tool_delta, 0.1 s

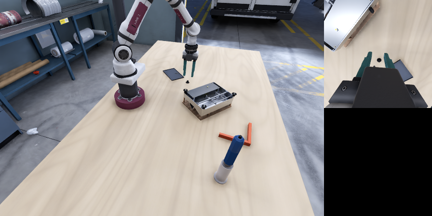R 157 489 857, 1 100 -4, -94 2 34, 36. Camera 591, 0 66 75, 100 0 0

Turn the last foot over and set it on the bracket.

R484503502501520500500
